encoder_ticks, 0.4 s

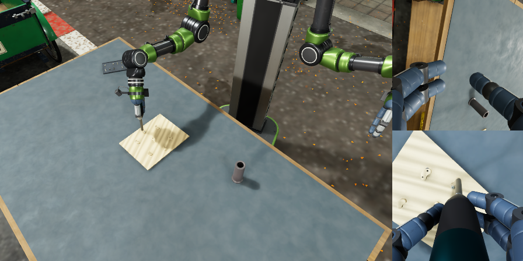R joints 16 11 90 28 -70 131, 591 -314 126, 5 -3 -100, -87 -50 -2, 21, tips 0 -20 145, 12 18 146, -12 17 146. L joints 68 1 112 70 -86 114, 401 542 257, 54 -8 -84, 82 -15 55, 26, tips 0 22 146, 12 -21 147, -12 -21 147. Torso joints 698. Base. Camera 1194 251 992, -56 -28 -78, -44 90 0
2225,2177,3067,2369,1249,3540,21,0,-20,145,12,18,146,-12,17,146,2825,2063,3318,2845,1070,3349,26,0,22,146,12,-21,147,-12,-21,147,698,0,0,2048

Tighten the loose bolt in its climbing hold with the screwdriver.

2092,2004,3211,2165,1494,3562,6,0,1,137,12,1,139,-12,-1,137,2824,2063,3319,2844,1071,3350,26,0,22,146,12,-20,147,-12,-21,147,698,0,0,2048
